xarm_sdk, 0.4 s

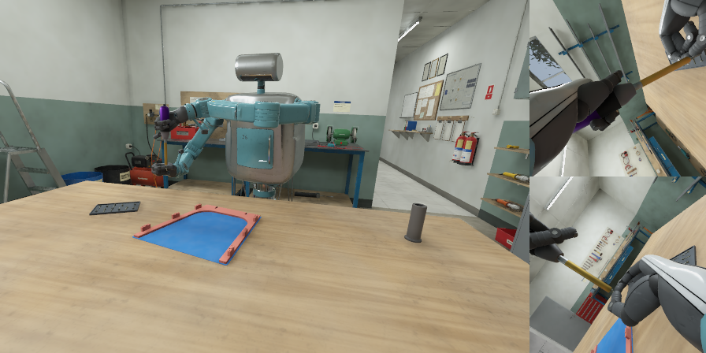R 514 -193 146, 48 85 19, 87 -49 0, 0, tips 18 41 106, 19 53 107, 6 45 63. L 558 -186 297, 92 19 -36, -19 98 3, 0, tips 65 -96 79, 21 -33 79, 6 -28 65. Base. Camera 1193 523 353, -89 -39 -24, -41 91 4
right.set_servo_cartesian([514.3, -192.8, 146.0, -0.6, -79.0, -118.9])
right.set_gripper_position(0)
right.move_thumb(18.3, 40.5, 105.9)
right.move_index(19.0, 52.7, 107.5)
right.move_middle(6.1, 44.7, 62.8)
left.set_servo_cartesian([557.8, -186.2, 296.7, 176.0, 69.0, -172.9])
left.set_gripper_position(0)
left.move_thumb(64.8, -96.0, 79.2)
left.move_index(20.9, -32.6, 79.0)
left.move_middle(5.7, -28.5, 65.0)
base.move(0.0, 0.0, 0.0)

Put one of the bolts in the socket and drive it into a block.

right.set_servo_cartesian([514.2, -192.7, 146.1, -0.5, -79.0, -119.0])
right.set_gripper_position(1)
right.move_thumb(18.5, 44.7, 103.6)
right.move_index(20.4, 47.9, 104.2)
right.move_middle(6.1, 44.5, 63.0)
left.set_servo_cartesian([557.3, -185.2, 299.2, 176.1, 68.7, -172.7])
left.set_gripper_position(4)
left.move_thumb(64.6, -95.4, 80.1)
left.move_index(21.1, -32.5, 71.9)
left.move_middle(5.5, -32.3, 57.4)
